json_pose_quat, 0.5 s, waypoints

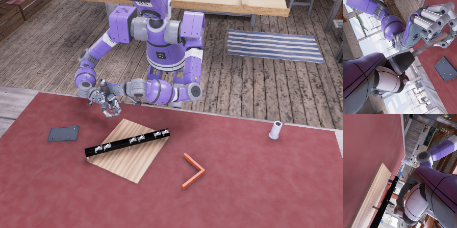R 485 -138 80, 81 53 -26, -55 84 0, 0, tips 18 39 106, 19 52 108, 7 44 64, -10 42 57. L 529 -194 217, 65 -71 -26, 75 66 6, 0, tips 36 -65 102, 20 -36 70, 5 -35 69, -9 -32 65. Base. Camera 1408 366 1082, -70 -16 -70, -21 98 -1
{"right": {"position": [0.485, -0.138, 0.080], "rotation": [0.583, -0.224, 0.761, 0.175], "gripper": 0.000, "thumb": [0.018, 0.039, 0.106], "index": [0.019, 0.052, 0.108], "middle": [0.007, 0.044, 0.064], "ring": [-0.010, 0.042, 0.057]}, "left": {"position": [0.529, -0.194, 0.217], "rotation": [0.563, 0.346, 0.716, -0.227], "gripper": 0.000, "thumb": [0.036, -0.065, 0.102], "index": [0.020, -0.036, 0.070], "middle": [0.005, -0.035, 0.069], "ring": [-0.009, -0.032, 0.065]}, "base": [0.000, 0.000, 0.000]}

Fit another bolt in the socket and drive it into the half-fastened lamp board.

{"right": {"thumb": [0.019, 0.043, 0.105], "index": [0.019, 0.049, 0.106], "middle": [0.007, 0.044, 0.065], "ring": [-0.010, 0.041, 0.058]}, "left": {"position": [0.536, -0.190, 0.215], "rotation": [0.562, 0.343, 0.721, -0.216], "thumb": [0.033, -0.071, 0.099], "index": [0.021, -0.043, 0.055], "middle": [0.006, -0.043, 0.058], "ring": [-0.009, -0.043, 0.053]}}
